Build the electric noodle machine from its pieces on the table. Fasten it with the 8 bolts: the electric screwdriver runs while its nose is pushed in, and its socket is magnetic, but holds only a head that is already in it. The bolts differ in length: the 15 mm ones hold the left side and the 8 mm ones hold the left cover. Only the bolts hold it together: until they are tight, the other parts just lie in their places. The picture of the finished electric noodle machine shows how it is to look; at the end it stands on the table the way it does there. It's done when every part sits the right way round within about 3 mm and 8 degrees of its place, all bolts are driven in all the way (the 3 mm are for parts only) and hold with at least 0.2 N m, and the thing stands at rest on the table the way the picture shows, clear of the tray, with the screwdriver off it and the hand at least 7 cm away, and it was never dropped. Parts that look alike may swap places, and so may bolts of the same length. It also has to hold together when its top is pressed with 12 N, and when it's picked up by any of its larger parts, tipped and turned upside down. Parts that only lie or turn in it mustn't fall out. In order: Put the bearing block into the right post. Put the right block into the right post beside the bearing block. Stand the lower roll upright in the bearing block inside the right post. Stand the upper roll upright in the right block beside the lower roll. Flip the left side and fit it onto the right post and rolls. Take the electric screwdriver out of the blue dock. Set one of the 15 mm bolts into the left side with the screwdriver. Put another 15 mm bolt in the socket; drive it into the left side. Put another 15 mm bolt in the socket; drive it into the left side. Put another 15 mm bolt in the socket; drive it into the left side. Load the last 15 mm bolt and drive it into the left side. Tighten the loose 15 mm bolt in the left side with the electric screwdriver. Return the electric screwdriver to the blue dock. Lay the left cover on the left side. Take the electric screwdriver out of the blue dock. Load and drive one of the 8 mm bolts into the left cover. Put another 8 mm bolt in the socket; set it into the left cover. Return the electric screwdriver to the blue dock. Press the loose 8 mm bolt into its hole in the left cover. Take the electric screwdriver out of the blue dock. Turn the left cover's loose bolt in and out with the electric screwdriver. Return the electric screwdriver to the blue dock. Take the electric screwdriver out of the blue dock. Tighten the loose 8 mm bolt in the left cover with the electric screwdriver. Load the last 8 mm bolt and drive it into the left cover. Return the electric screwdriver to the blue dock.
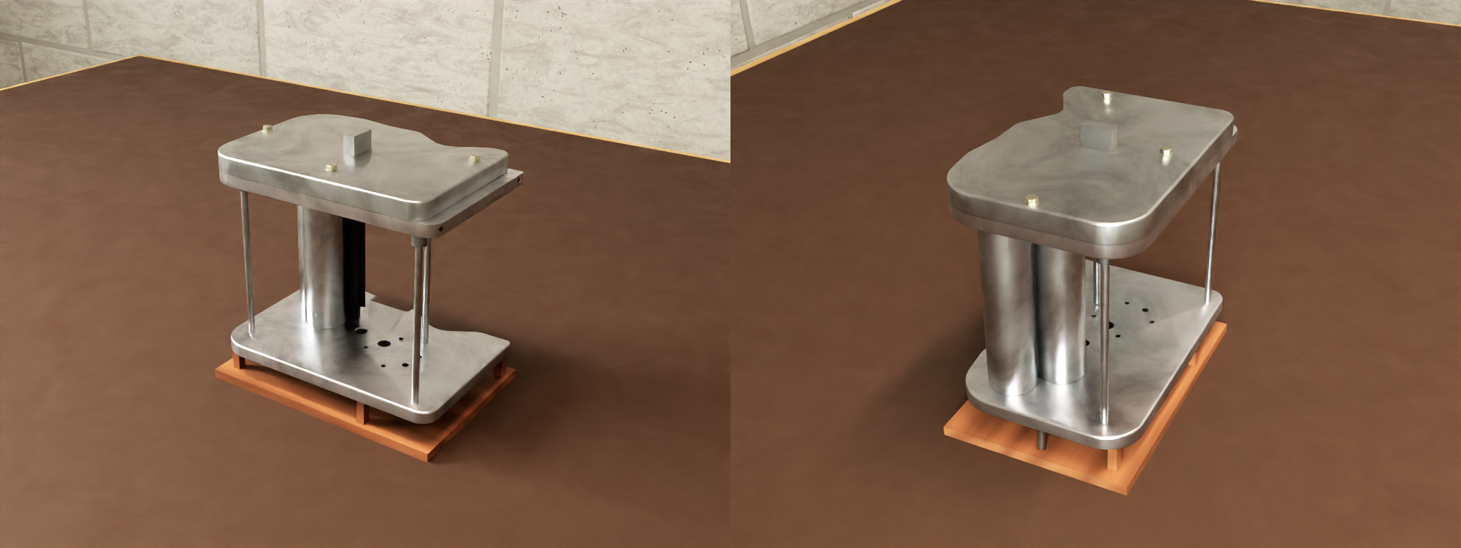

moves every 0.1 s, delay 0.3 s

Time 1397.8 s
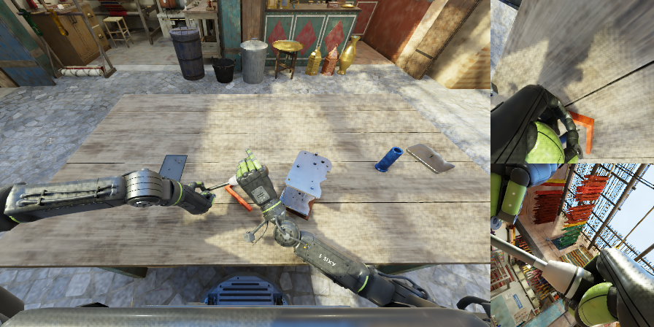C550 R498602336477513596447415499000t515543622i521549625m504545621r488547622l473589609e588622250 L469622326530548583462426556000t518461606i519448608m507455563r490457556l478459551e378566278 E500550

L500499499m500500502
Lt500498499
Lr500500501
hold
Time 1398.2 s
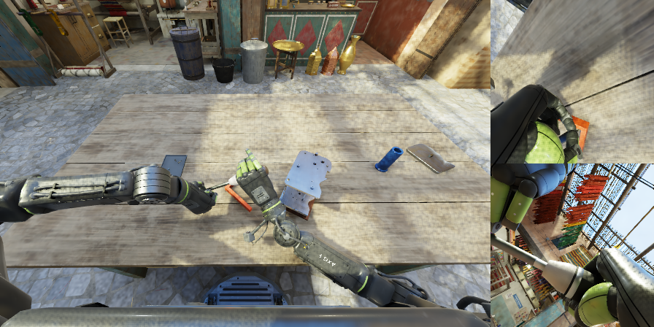C550 R499606335477513596447415499000t515543622i521549625m504545621r488547622l473589609e589625250 L470626325519553582462427556000t517461606i519448608m507455563r490457556l478459551e383570281 E500550

hold
hold
hold
hold
hold
hold
hold
hold
hold
hold
hold
hold
hold
hold
hold
hold
hold
Rt508522491
hold
hold
Rt508522490
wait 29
Lt501497500
hold
hold
hold
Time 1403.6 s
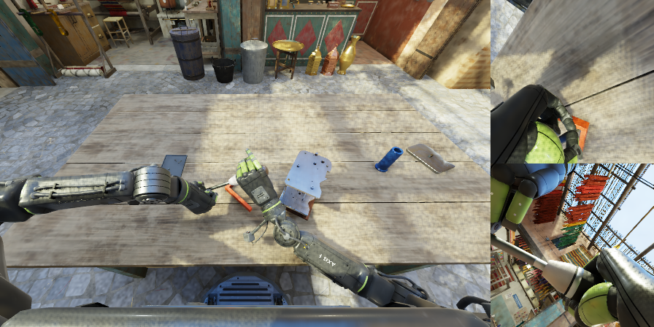C550 R497602336477513596447415499000t515543622i521549625m504545621r488547622l473589609e587622250 L469622326520553582462427556000t517461606i519448608m507455565r490458558l479459552e381566282 E500550

hold
hold
L501499499499498502500
L501499499497495504500
L500499499497495504500
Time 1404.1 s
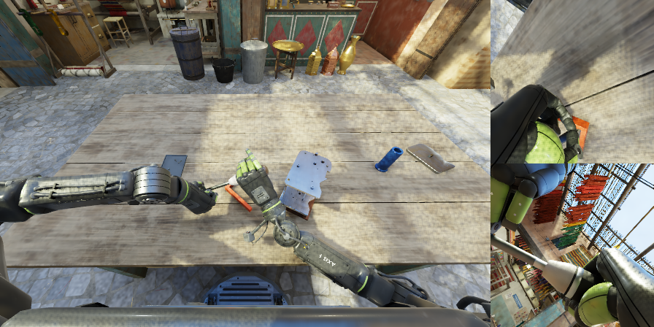C550 R497602336477513596447415499000t515543622i521549625m504545621r488547622l473589609e587622250 L469622326520553582462426556000t518461606i519448608m507455565r490458558l479459552e381566282 E500550

Lt500497499i501506496m500500499r499500499
L499500499l500500499
L498500499m500500498r500499498
hold
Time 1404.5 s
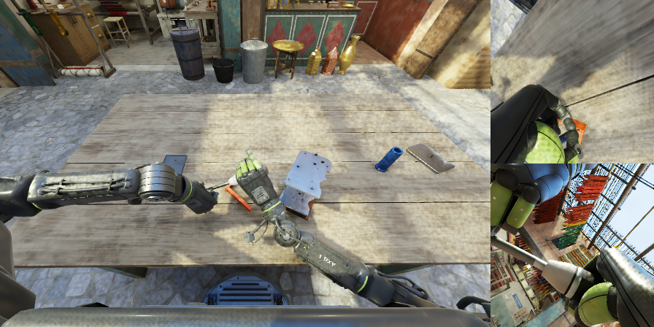C550 R497602336477513596447415499000t515543622i521549625m504545621r488547622l473589609e587622250 L468622326513556581463427557000t518461606i519448608m507455565r490458558l479459552e383566285 E500550

hold
L500500499
hold
hold
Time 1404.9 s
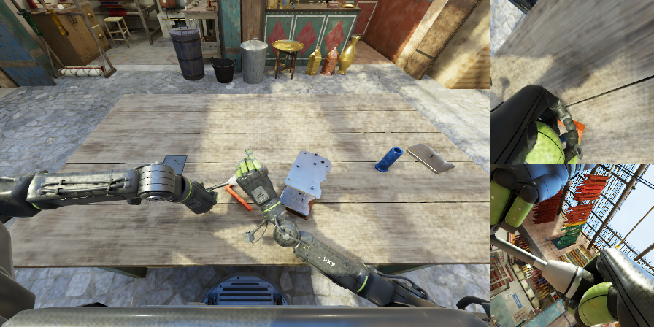C550 R497602336477513596447415499000t515543622i521549625m504545621r488547622l473589609e587622250 L468622326513556581463427557000t518461606i519448608m507455563r490457556l478459551e383566285 E500550

hold
hold
hold
hold
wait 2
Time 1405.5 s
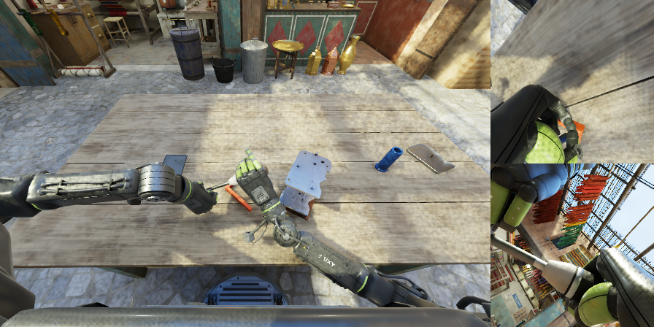C550 R497602336477513596447415499000t515543622i521549625m504545621r488547622l473589609e587622250 L468623326513557581463427557000t518461606i519448608m507455563r490457556l478459551e383566285 E500550

hold
hold
hold
Rt507522491
hold
hold
hold
hold
hold
hold
hold
Rt508522490
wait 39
Lt500498500i501505497
Lt500499500i500502499
Lt500501500i500499500
Lt500503500i499496500
Lt500506501i499494500
Lt500506500i499492500m500501505r500502503l500501502
Lt500504500m500501506r500501503l500502505
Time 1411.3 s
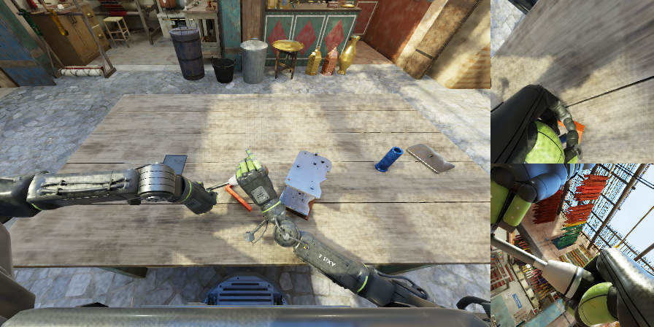C550 R498602336477513597447415499000t515543622i521549625m504545621r488547622l473589609e587622250 L468623326513557581463427557000t517461607i519448608m507455563r490457556l478459551e383566285 E500550

Lm499500507r500502507l500501504
L501499499m499500506r500500504
Lm500500502r500500504l500500502
Lm500500502r500500502
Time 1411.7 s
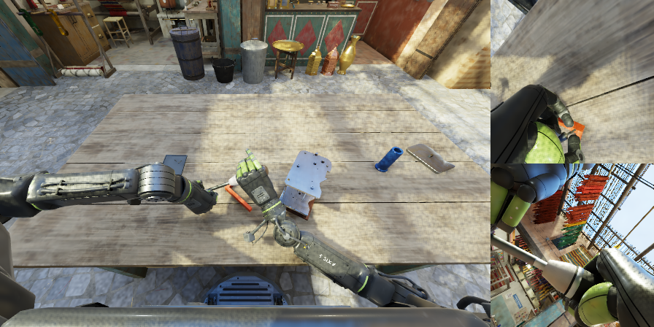C550 R498602336477513596447415499000t515543622i521549625m504545621r488547622l473589609e588622250 L468623326513557581463427557004t517467607i518439608m507456569r490458560l478460555e383566285 E500550

L500498497m500500502
L499495494r500500502l501500502
L496493490m500500502r500500502
L494492486r500501501
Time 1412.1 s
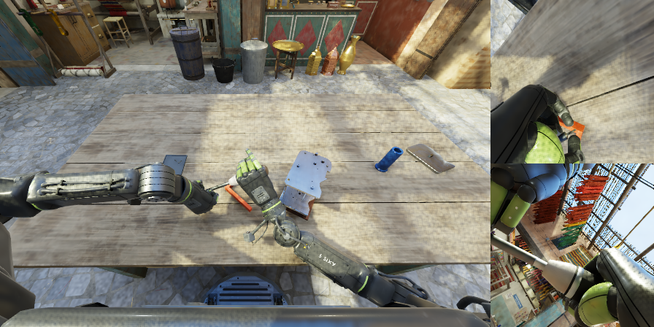C550 R497602336477513596447415499000t515543622i521549625m504545621r488547622l473589609e588622250 L468623326513557581463427557005t517468607i518439608m506457572r490459564l478460557e383566285 E500550

L493490482r500501501l500501501
R501498499 L493488481
R505495499500500498500 L497491488499498500500
R509489499500500495500 L504495497498496498500
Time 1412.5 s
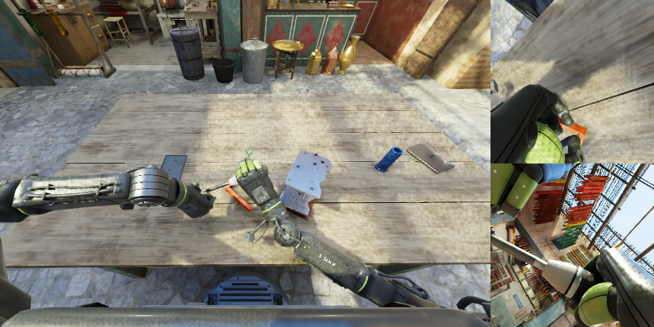C550 R497602336477513596447415499000t515543622i521549625m504545621r488547622l473589609e588622250 L466620321513557581463427557005t517468607i518439608m506457574r490459566l479460559e381565282 E500550

R516481498500499492500 L511495504497493496500
R521473497500498489500e522488498 L515493506495491494500
R524467497501498487500e541469519 L518491507494489493500
R525465498502497485500 L520491508494488492500
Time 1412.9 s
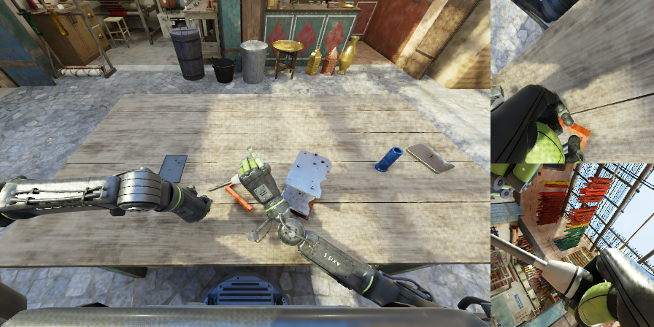C550 R500599336478514596443418499000t515543622i521549625m504545621r488547622l473589609e589621249 L465617317511558581459429557005t517468607i518439608m506457574r490460566l479461559e380564280 E500550

R527465500501497483500 L522492509493487492500
R529463500500498482500 L524492508493486491500
R530463499500498481500 L525491508493486491500
R530466499501497481500 L524490508493486490500
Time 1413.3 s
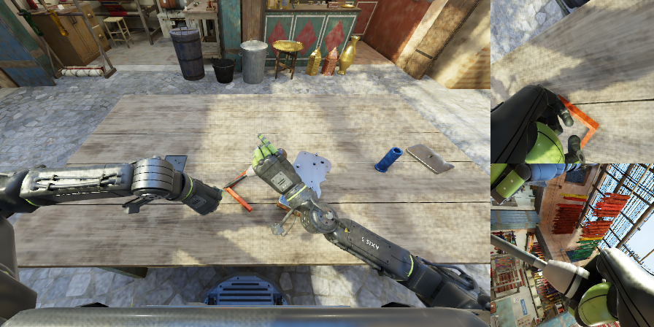C550 R510587335477516596427432494000t515543622i521549625m504545621r488547622l473589609e604610255 L473615321504564577442439554005t517468607i518439608m506457574r490460566l479461559e384565287 E500550

R530471499501497482500 L523490509493486490500
R529477500500498482500 L522490510493485491500
R527483500500498483500 L520491509494487492500
R524488500500498486500 L517493507495489492500
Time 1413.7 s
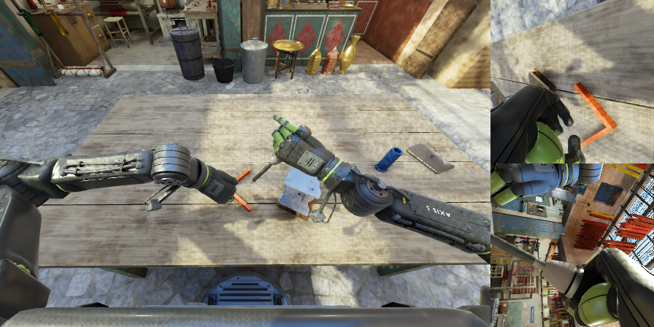C550 R524576335478521595412454490000t515543622i521549625m504545621r488547622l473589609e625582263 L484615324498572569424454546005t517468607i518439608m506457574r490460566l479461559e393571293 E500550

R521490499500498487500 L515493505495490493500
R519491498501498488500 L513494505495491494500
R517492499501499490500 L511494505496492494500
R516494500500499491500 L510495504497492495500
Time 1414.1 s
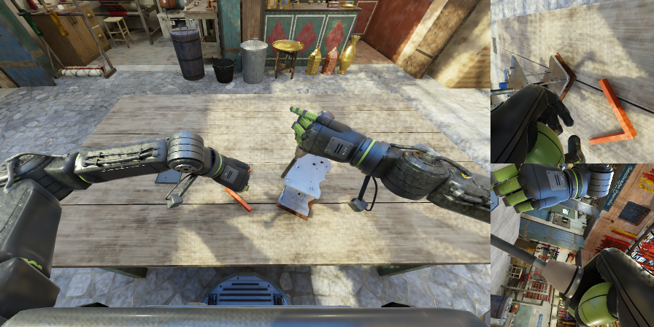C550 R535570335481525595404476487000t515543622i521549625m504545621r488547622l473589609e632561255 L492612327494579561412468534005t517468607i518439608m506457574r490460566l479461559e400573298 E500550

R514494500500499491500 L511495505496492495500
R513496499501498491500 L515493508495490493500e512500507
R512500498500498490500 L519491510494487491500
R508504498500499493500 L520490510493486491500
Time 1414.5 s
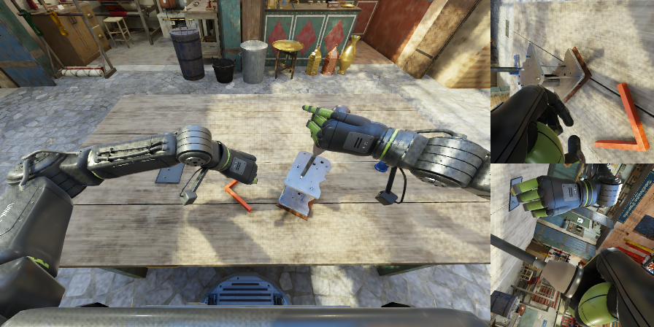C550 R544568335483526595401492485000t515543622i521549625m504545621r488547622l473589609e634554246 L498610330493584554405478523005t517468607i518439608m506457574r490460566l479461559e406574301 E500550

R504507499500499496500 L520489509493486491500
R500507499 L521488509493486490500
R499504499t507521491 L521488510493485490500
R498502499 L521489509493485490500
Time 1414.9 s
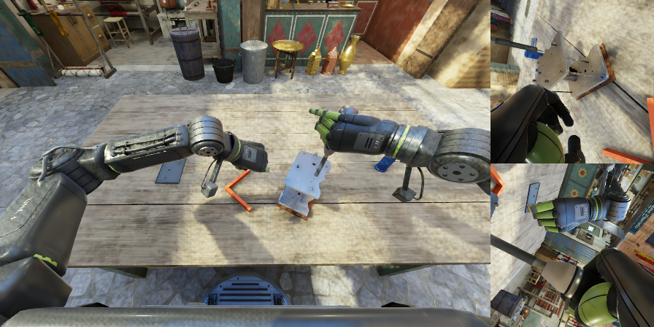C550 R548569335484527595401502483000t515543622i521549625m504545621r488547622l473589609e634554243 L506607334494589545401490508005t517468607i518439608m506457574r490460566l479461559e411575304 E500550

L521490508493486491500
L519491507494488492500
L516492505495489493500
R498498498 L511495503497492495500
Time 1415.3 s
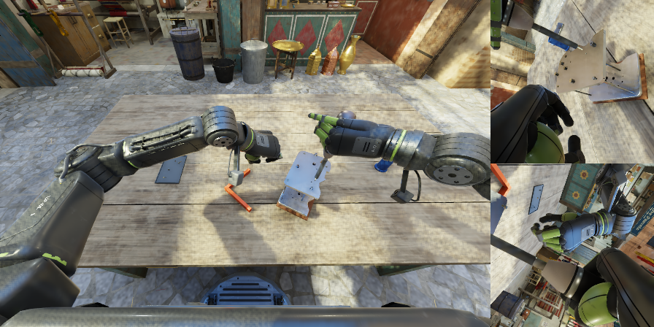C550 R549572335484527595402503483000t515543622i521549625m504545621r488547622l473589609e634554243 L515603337499594534401504486005t517468607i518439608m506457574r490460566l479461559e418577307 E500550

L506497502498495496500
L502498501
hold
hold
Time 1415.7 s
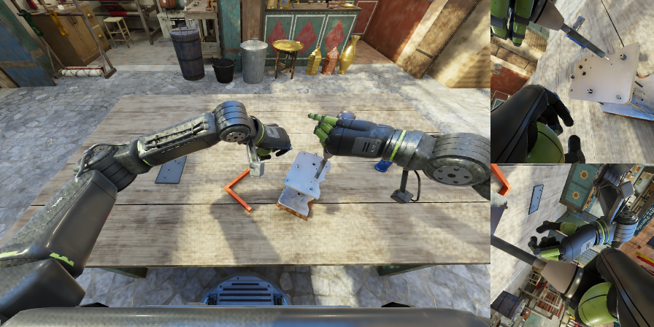C550 R548572335484527595402503483000t515543622i521549625m504545621r488547622l473589609e634554243 L522601340503596527405511472005t517468607i518439608m506457574r490460566l479461559e425578309 E500550

hold
hold
hold
hold
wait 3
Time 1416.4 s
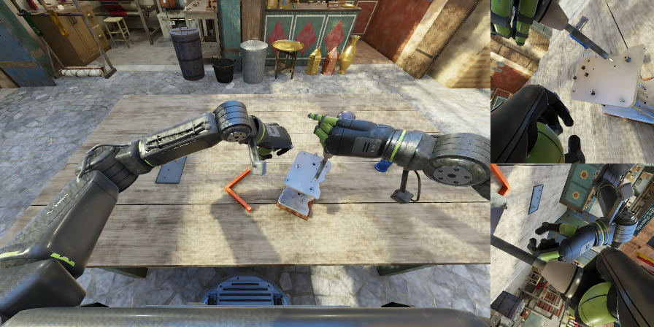C550 R548572335484527595402503483000t515543622i521549625m504545621r488547622l473589609e634554243 L522601340504596527405512471005t517468607i518439608m506457574r490460566l479461559e426579309 E500550

hold
hold
hold
hold
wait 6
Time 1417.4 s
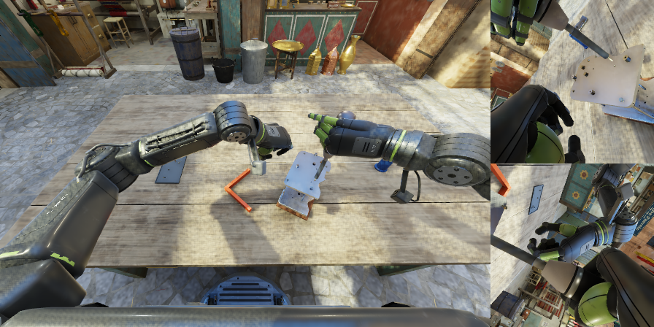C550 R548572335484527595402503483000t515543622i521549625m504545621r488547622l473589609e634554243 L522601340504596527405512471005t517468607i518439608m506457574r490460566l479461559e426579309 E500550

hold
hold
hold
hold
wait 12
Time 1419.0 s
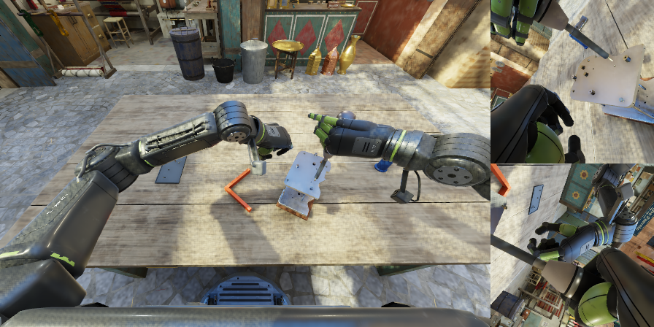C550 R548572335484527595402503483000t515543622i521549625m504545621r488547622l473589609e634554243 L522601340504596527405512471005t517468607i518439608m506457574r490460566l479461559e426579309 E500550

hold
hold
hold
hold
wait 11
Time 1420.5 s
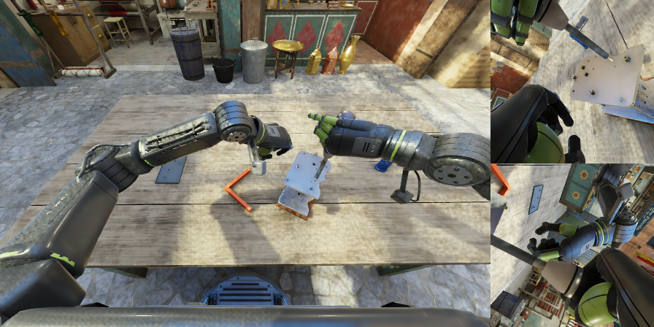C550 R548572335484527595402503483000t515543622i521549625m504545621r488547622l473589609e634554243 L522601340504596527405512471005t517468607i518439608m506457574r490460566l479461559e426579309 E500550

hold
hold
hold
hold
Rt508522490
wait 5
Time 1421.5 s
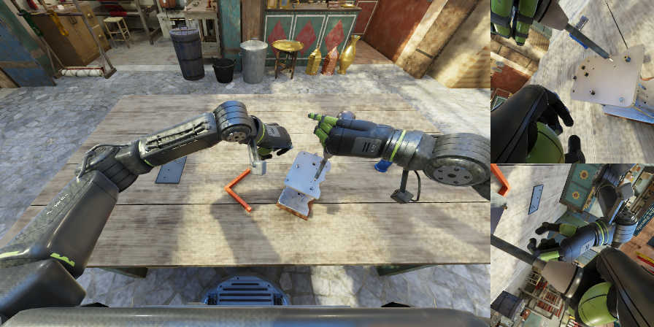C550 R548572335484527595402503483000t515543622i521549625m504545621r488547622l473589609e634554243 L522601340504596527405512471005t517468607i518439608m506457574r490460566l479461559e426579309 E500550

hold
hold
hold
hold
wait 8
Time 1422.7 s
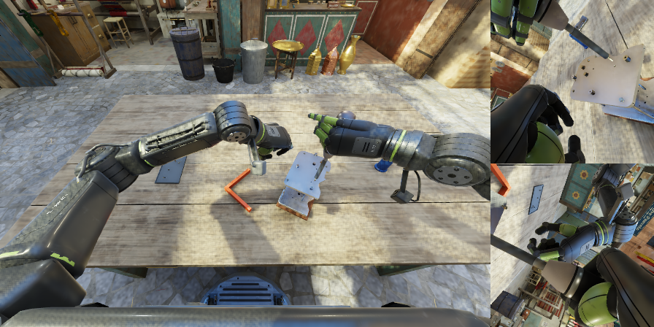C550 R548572335484527595402503483000t515543622i521549625m504545621r488547622l473589609e634554243 L522601340504596527405512471005t517468607i518439608m506457574r490460566l479461559e426579309 E500550

hold
R496500499
R492501500
hold
R496499499
hold
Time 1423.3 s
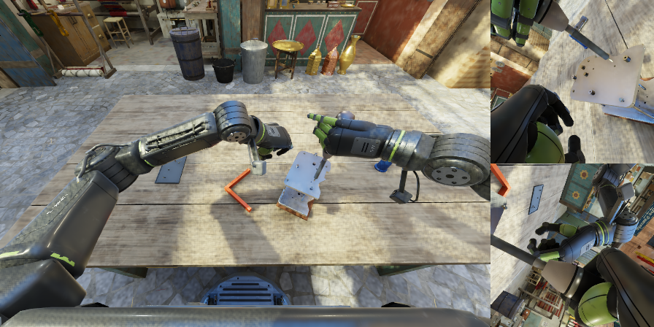C550 R548572335484527595402502483000t515543622i521549625m504545621r488547622l473589609e634554243 L522601340504596527405512471005t517468607i518439608m506457574r490460566l479461559e426579309 E500550

hold
hold
hold
hold
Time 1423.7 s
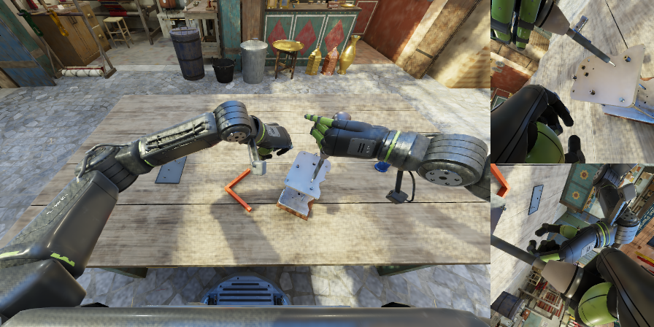C550 R547573335484527595402502483000t515543622i521549625m504545621r488547622l473589609e634554245 L522601340504596527405512471005t517468607i518439608m506457574r490460566l479461559e426579309 E500550

hold
hold
hold
hold
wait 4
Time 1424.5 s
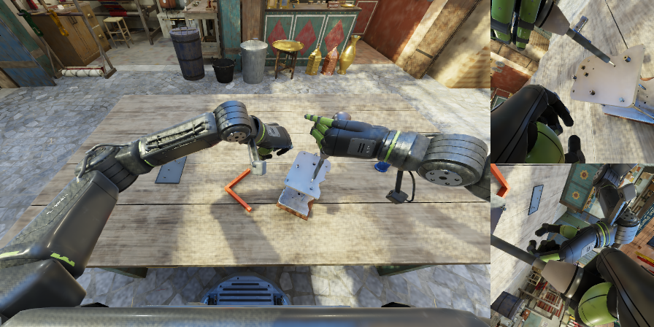C550 R547573335484527595402503483000t515543622i521549625m504545621r488547622l473589609e634554245 L522601340504596527405512471005t517468607i518439608m506457574r490460566l479461559e426579309 E500550

hold
hold
hold
hold
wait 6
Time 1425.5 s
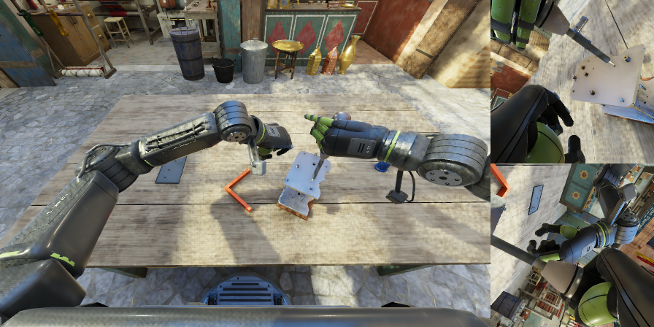C550 R547573335484527595402503483000t515543622i521549625m504545621r488547622l473589609e634554245 L522601340504596527405512471005t517468607i518439608m506457574r490460566l479461559e426579309 E500550

hold
hold
hold
hold
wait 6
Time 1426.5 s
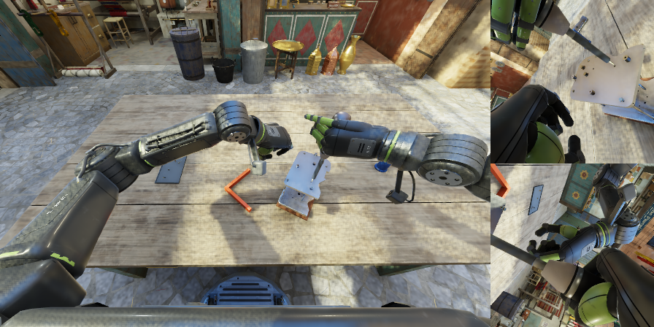C550 R547573335484527595402503483000t515543622i521549625m504545621r488547622l473589609e634554245 L522601340504596527405512471005t517468607i518439608m506457574r490460566l479461559e426579309 E500550

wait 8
R498498499
hold
hold
hold
hold
